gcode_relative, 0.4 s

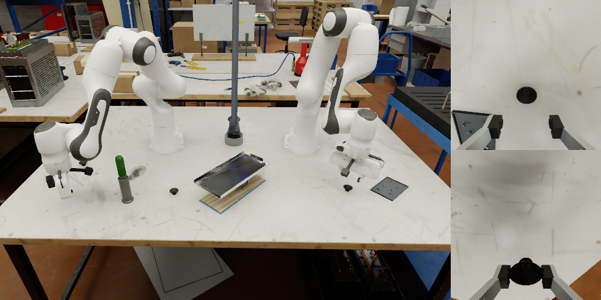R 540 -649 73, 0 0 -100, 87 49 0, 37. L 419 483 75, 0 0 -100, -66 -76 0, 58. Camera 1457 -22 805, -86 -1 -51, -2 100 0

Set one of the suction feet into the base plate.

T1 G91 G1 X54.3 Y72.2 Z16.3 A0.3 B0.0 C11.2 S30.6
T2 G91 G1 X-0.1 Y0.1 Z0.0
